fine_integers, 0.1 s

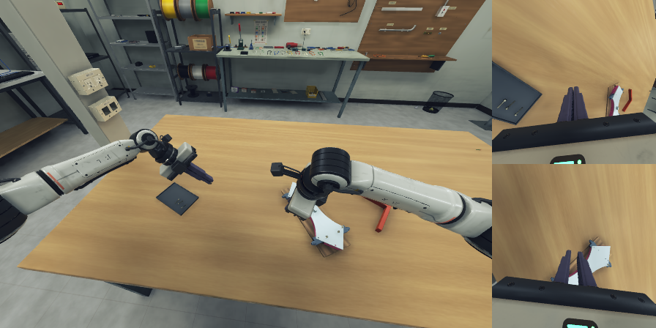R 435 -142 116, 31 2 -95, 83 -49 26, 16. L 573 145 79, 13 -58 -81, 36 -73 58, 2. Base. Head 0 44. Camera 152 0 569, 72 0 -69, 0 -100 0
43521,-14224,11599,25616,15076,4228,1611,57263,14458,7946,24548,5079,77,175,0,0,0,-16,7663

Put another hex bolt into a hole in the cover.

45986,-9934,12210,24594,15395,5507,1611,56702,9348,8430,22588,7015,-1908,0,-3,4,4,-17,7667
